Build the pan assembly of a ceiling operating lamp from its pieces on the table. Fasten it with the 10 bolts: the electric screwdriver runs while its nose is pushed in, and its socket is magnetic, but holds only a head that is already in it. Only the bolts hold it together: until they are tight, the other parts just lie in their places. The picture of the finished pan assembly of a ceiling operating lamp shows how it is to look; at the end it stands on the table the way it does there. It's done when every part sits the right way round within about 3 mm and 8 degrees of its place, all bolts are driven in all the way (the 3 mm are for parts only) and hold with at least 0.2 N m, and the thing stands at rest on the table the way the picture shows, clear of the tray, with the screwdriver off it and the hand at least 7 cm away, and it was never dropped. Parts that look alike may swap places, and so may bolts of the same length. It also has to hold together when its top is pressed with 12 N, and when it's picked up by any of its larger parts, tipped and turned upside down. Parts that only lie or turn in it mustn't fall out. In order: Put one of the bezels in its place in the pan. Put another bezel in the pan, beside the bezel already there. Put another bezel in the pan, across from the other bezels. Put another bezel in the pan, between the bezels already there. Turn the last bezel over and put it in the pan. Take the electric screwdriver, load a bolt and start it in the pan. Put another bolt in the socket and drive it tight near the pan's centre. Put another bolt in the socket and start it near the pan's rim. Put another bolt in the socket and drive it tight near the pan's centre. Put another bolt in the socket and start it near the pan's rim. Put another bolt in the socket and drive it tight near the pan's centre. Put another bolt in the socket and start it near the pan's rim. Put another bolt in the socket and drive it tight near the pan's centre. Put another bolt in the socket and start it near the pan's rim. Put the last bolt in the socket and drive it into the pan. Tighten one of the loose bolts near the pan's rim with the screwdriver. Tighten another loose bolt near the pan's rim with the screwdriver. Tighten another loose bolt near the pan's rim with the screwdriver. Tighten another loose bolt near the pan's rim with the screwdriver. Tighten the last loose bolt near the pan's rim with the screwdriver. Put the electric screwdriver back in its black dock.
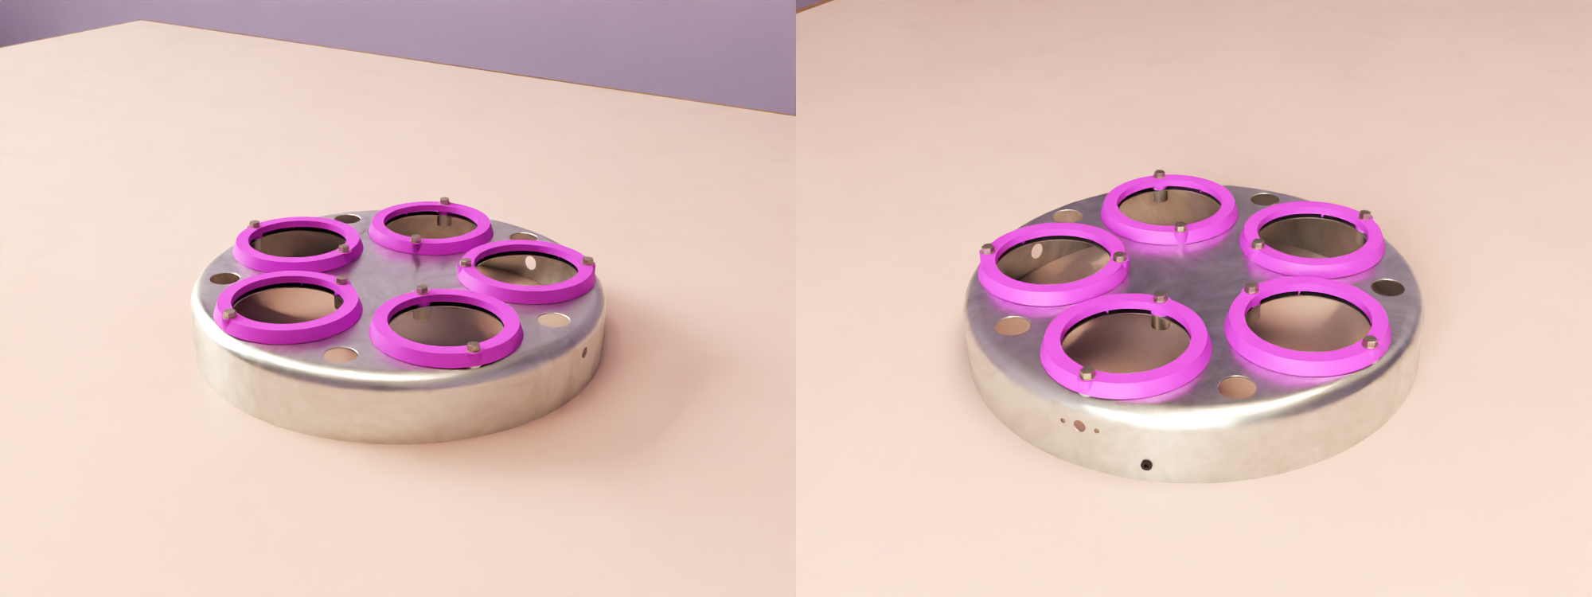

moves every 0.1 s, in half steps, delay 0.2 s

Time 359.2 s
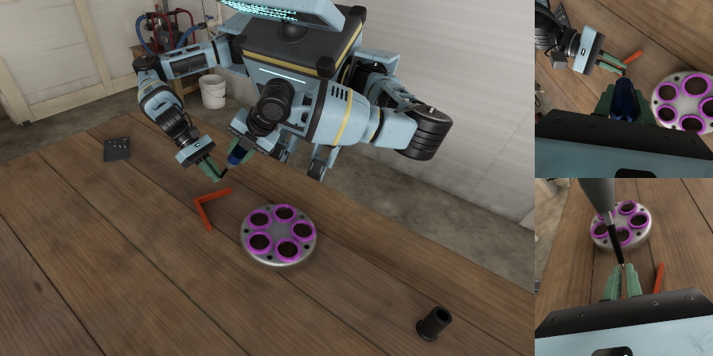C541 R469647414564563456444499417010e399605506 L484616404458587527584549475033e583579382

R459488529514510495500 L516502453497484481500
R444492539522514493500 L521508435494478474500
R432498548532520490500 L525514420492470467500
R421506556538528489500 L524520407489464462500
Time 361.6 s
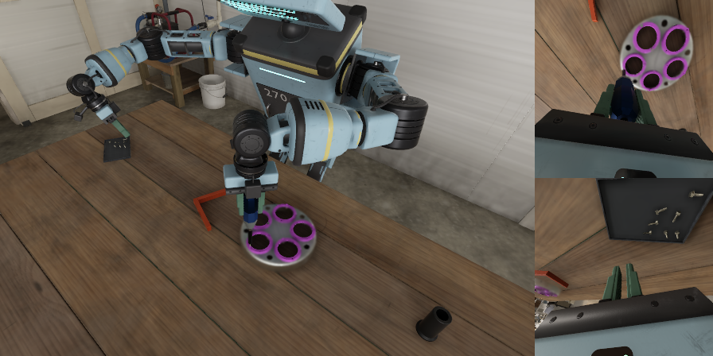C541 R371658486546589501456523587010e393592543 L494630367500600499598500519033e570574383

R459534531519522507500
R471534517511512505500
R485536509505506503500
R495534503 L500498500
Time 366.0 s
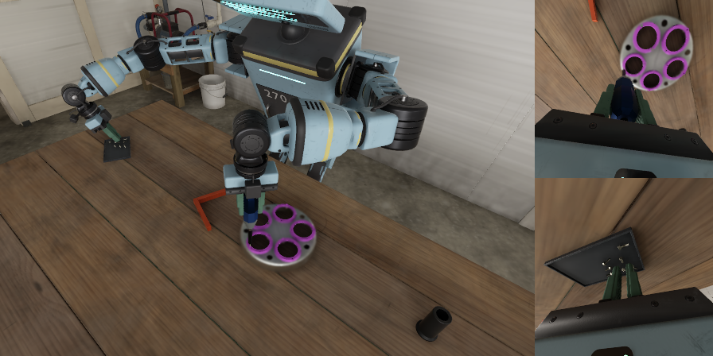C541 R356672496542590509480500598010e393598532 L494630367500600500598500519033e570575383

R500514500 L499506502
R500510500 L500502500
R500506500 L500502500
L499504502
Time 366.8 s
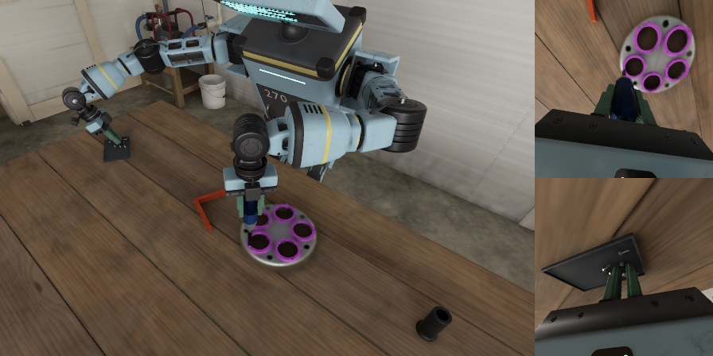C541 R356674496543590510480499598010e393600530 L494632368500600500598500519033e570576383

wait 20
R502504501500500500490
L500502500
L498504499
L498506499
L500506500
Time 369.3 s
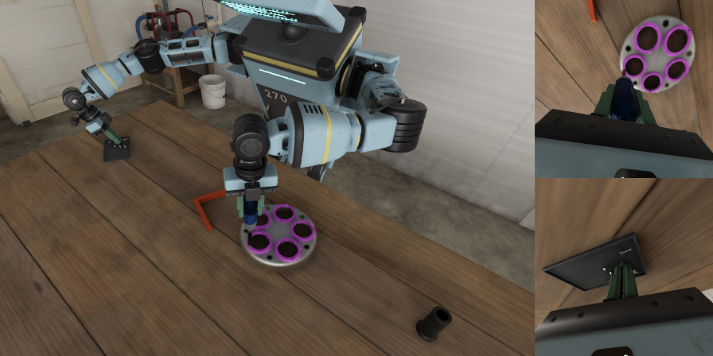C541 R356674496543590509480500598002e393600530 L494632368500600500598500519033e570576383

hold
hold
hold
hold
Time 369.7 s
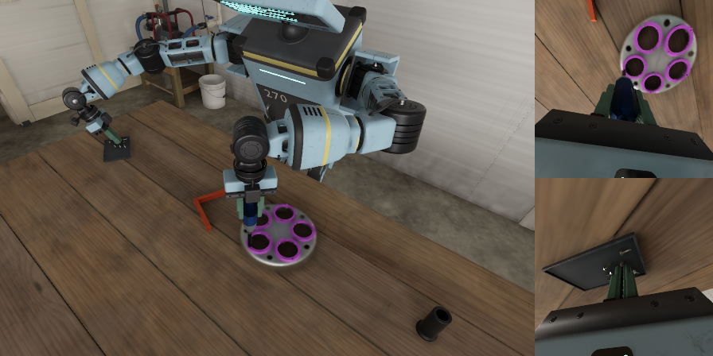C541 R356674496543590509480500598002e393600530 L494633368499600499598501519033e570577383

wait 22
R499502502
R499498502 L500504500
R499490502 L500508500
R502478499 L500508500
R507468496498498499500 L500508500
R518464488492490500500 L500508500
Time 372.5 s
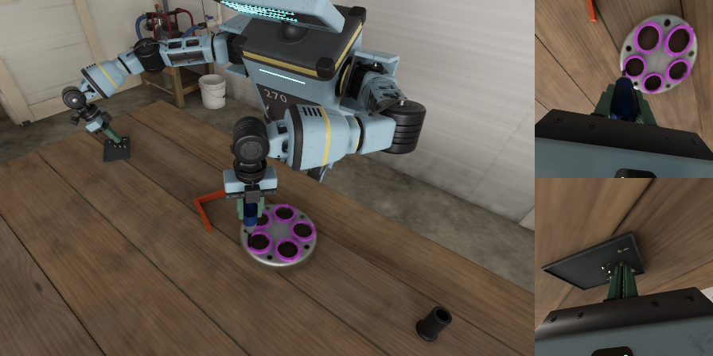C541 R356673496543590510480499598002e393599531 L494634368500600499598501519033e570577383

R528462478488484499500 L500508500
R546466467484476498500
R559474457480468499500
R569480448476462498500
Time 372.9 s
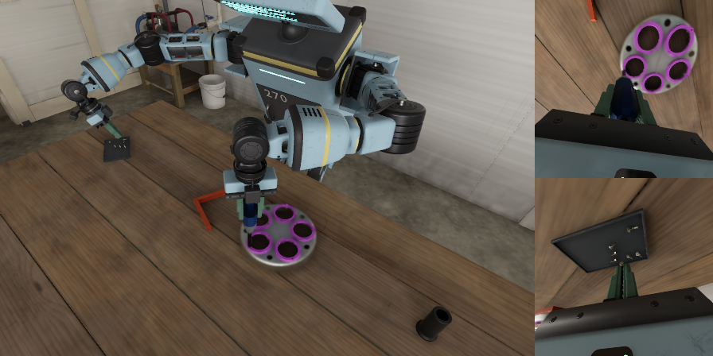C541 R361665493542590507471506596002e392595537 L494634368500600499598501519033e570577383

R577486442474458497500
R582490439471456499500
R585492437471454501500e501492502 L500508500
R585492437471454501500
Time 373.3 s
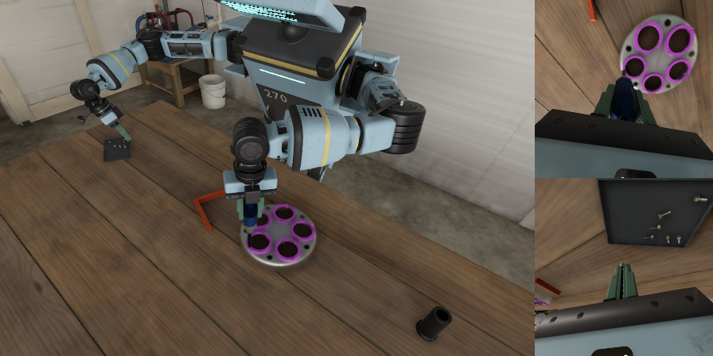C541 R376661481541591503444522580002e393593542 L494634368500600499598501519033e570577383

R585492435471454501500
R585496437473456501500
R583490437472456503500
R584492439472454503500e497498470
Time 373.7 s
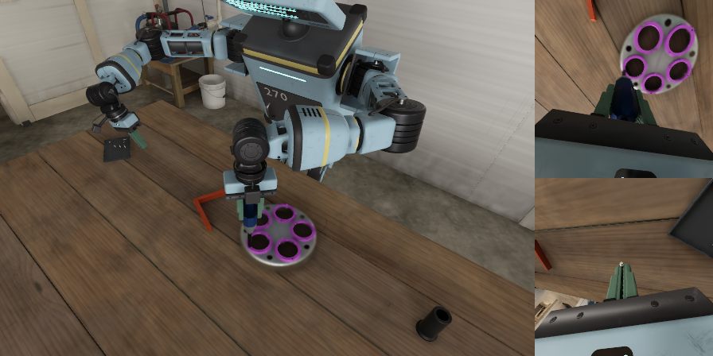C541 R395660468540592498421535550002e393592541 L494634368500600499598501519033e570576383

R584492439472454503500
R585490437472456505500
R583488437472456505500 L500506500
R582492439474454506500
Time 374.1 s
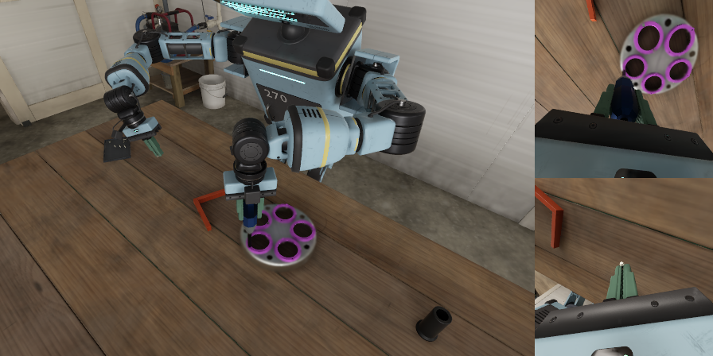C541 R413658454539592492409539512002e392592535 L494634368500600499598501519033e570577383

R582492439473454507500e506498444
R584490439473456507500
R582490439473456509500
R584492439473454509500
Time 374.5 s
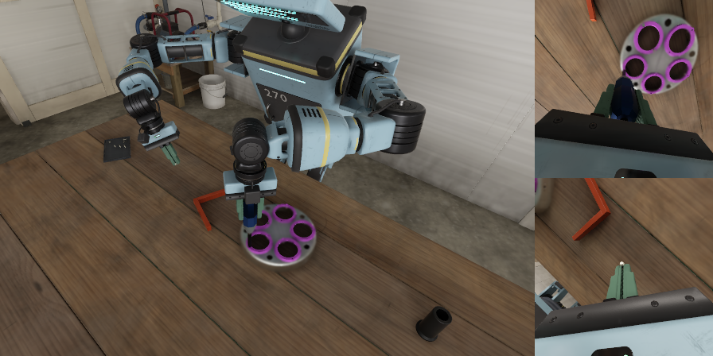C541 R431655441537592486409533473002e393593524 L494634368500600499598500519033e570577383

R582490439473456509500
R582490441475458510500e523498429
R579492442477458510500
R569492450479464509500 L501504498
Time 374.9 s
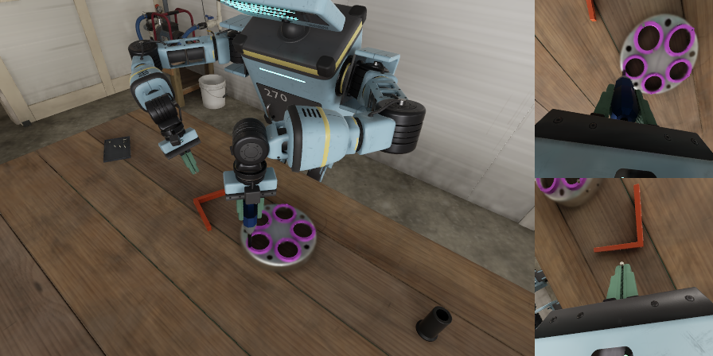C541 R450653428536591481423518439002e397594509 L494634368500600499598500519033e570577383

R554494460483472508500 L501498498
R538498473488480505500
R525498482491486504500 L500500500
R513498491 L500502500
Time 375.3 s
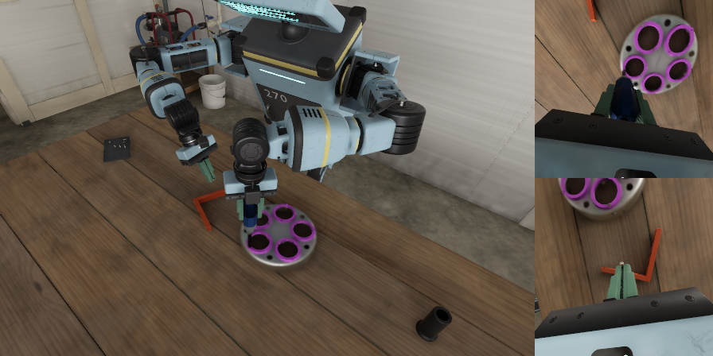C541 R464652418535591477440503420002e402594496 L494634368500600500598500519033e570577383

hold
R500500500500500500500
hold
hold
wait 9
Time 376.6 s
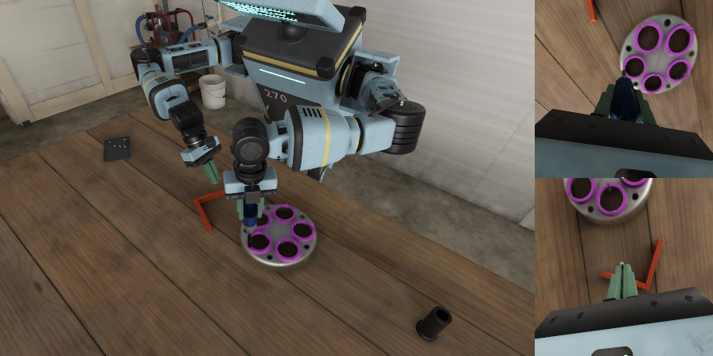C541 R466652416535590476444500417002e404594493 L494634368500600500598500519033e570577383

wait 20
L503502497503500503500
L513502491508500510500
L522502485513500520500
L532504479518500527500e567520495
L535506478520500528500
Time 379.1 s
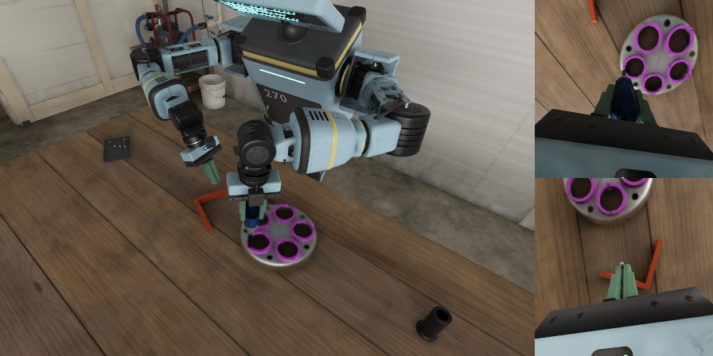C541 R466652416535590476444500417002e404594493 L496634366494600503598505519033e572578383

R499500498 L535510476522500528500
L534512480520500528500
L530510481516500525500
L524510486514500518500
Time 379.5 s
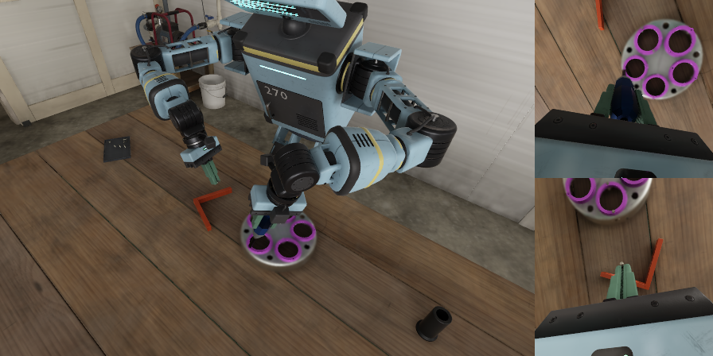C541 R466652416535591476444500417002e404593493 L502635362475595517595522521033e587584382

L518508488509500513500
L512502493506500508500
L507494496
L504484499500502500500
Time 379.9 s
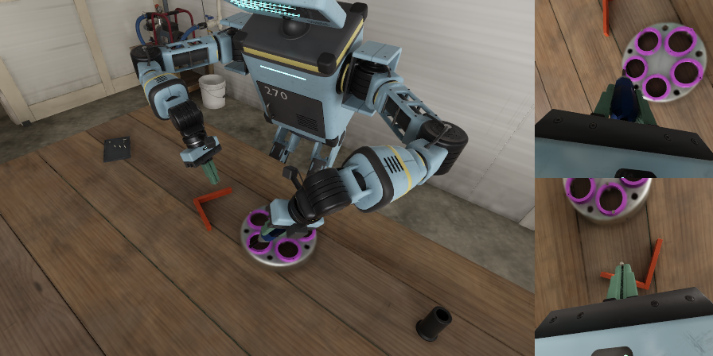C541 R466652416535590476444500417002e404593493 L508638359459587527590535524033e596590383

L500476506498504501500
L495468517497506503500
L487460534495510505500
L476458552493516504500
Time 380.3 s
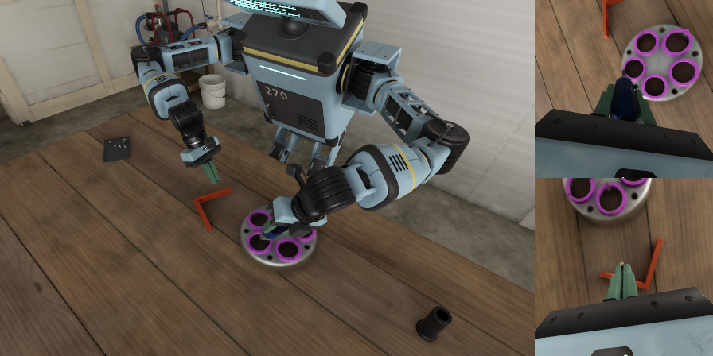C541 R466652416535591476444500417002e404592493 L508635359459587527590536523033e597589383

L465460569492520506500
L456460580490524508500e486480496
L451460586490526508500
L450462590490524508500
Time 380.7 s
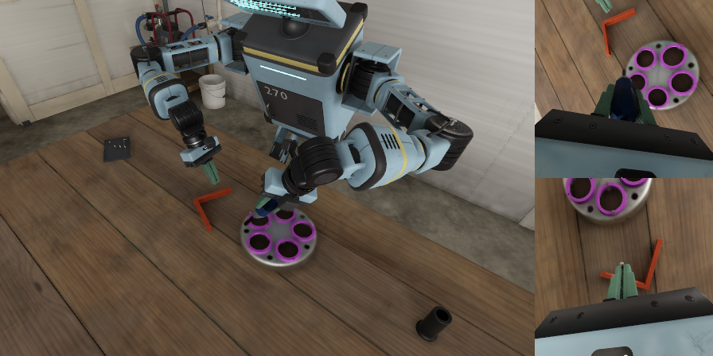C541 R466652416535591476444500417002e404592493 L502626372458587527591541509033e597586383

L450460588489524510500
L455468583490524508500e464478497
Re501498498 L458476574492520506500
L463484561493516504500
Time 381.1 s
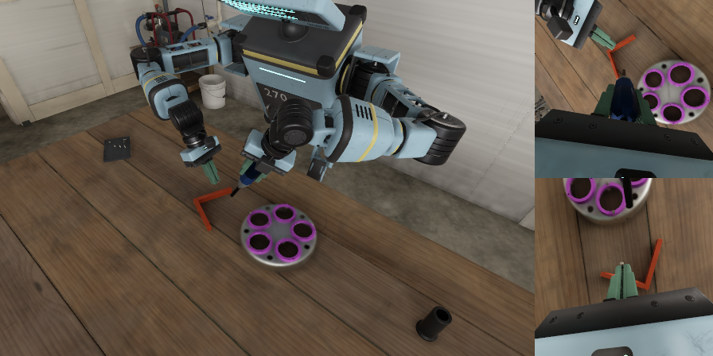C541 R466652416535591476444500417002e404593493 L491618391459587528588546488033e591582382

L472490544495512505500
L484502529497508503500
L492502514
L496502507
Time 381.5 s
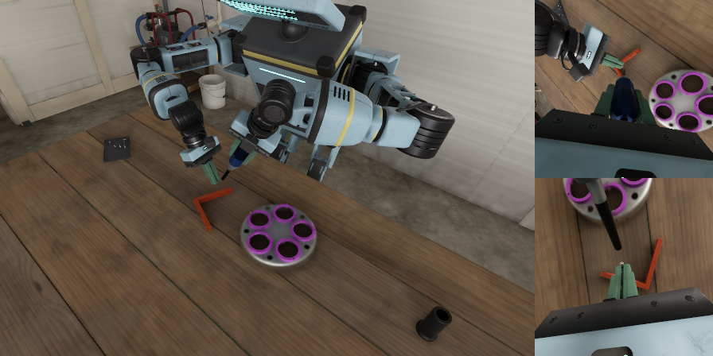C541 R466652416535590476444500417002e404593493 L484616403459587528585547476033e583578382

hold
L500500500
hold
hold
hold
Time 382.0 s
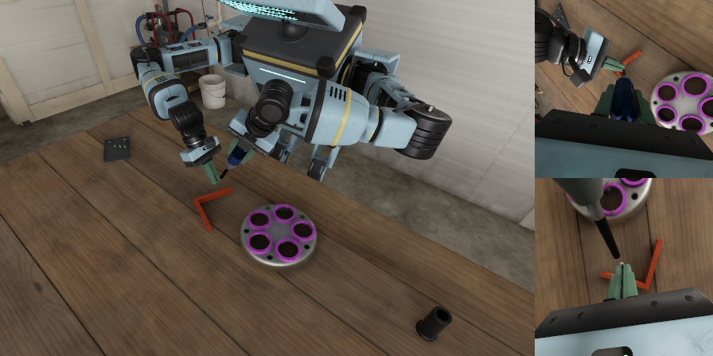C541 R466652416535590476444500417002e404593493 L483617404459587528584548475033e582579382

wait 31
R504494499
R511486497
R512482495
R509484496
R505486497
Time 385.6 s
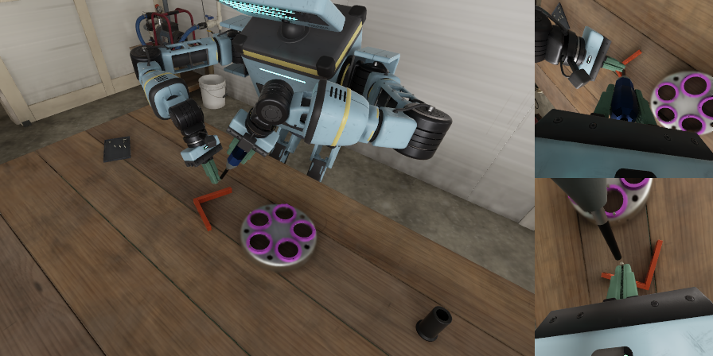C541 R467650415535590476444500417002e404592492 L483617404459587528584548475033e582579382

R502490499
R502494499
R502496499
hold
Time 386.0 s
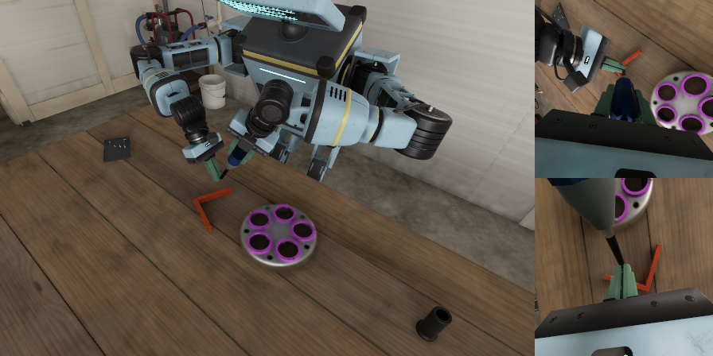C541 R468647415535591476444500417002e405591491 L483617404459587528584548475033e582579382

hold
hold
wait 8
L500500500505490497500
R500496500 L500500500517466490500
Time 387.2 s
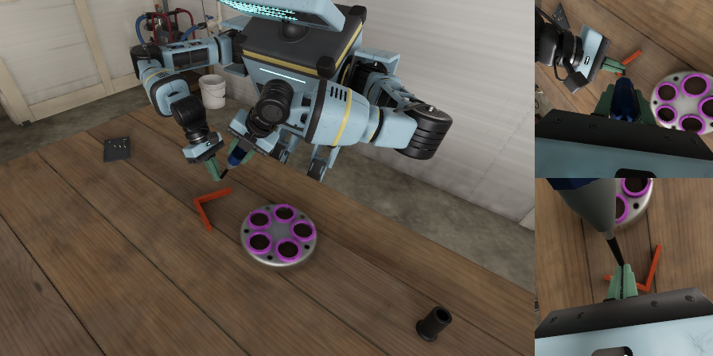C541 R468647414535591476444500417002e405591491 L484617404459587528584548475033e582579382

L500500500525450484500
R502496499 L500500500527444482500
L500500500528444480500
L499500502527444482500
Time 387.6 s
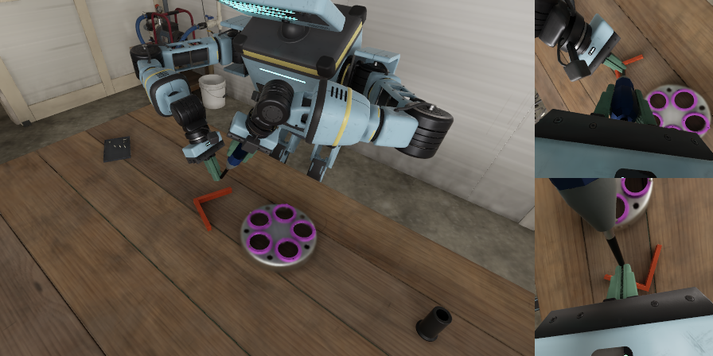C541 R468647414535591476444500417002e405591491 L484617404459587528591542505033e583578382

L499500502521454485500
L500498500510476492500
hold
L500500500
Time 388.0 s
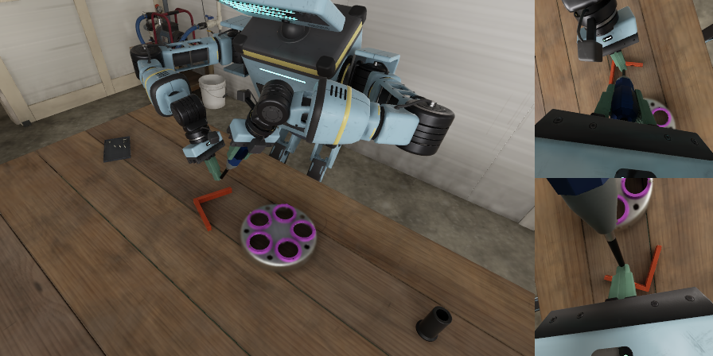C541 R469647414535591476444500417000e405591490 L484617404459587528586526544033e583577382

hold
hold
hold
hold
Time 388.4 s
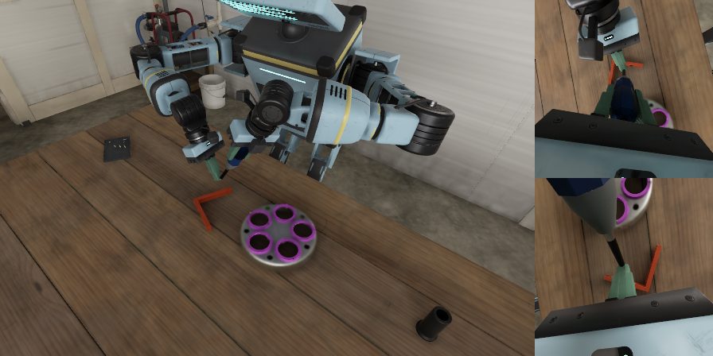C541 R469647414535590476444500417000e405591491 L484617404459587528586526545033e583576382

hold
hold
hold
hold
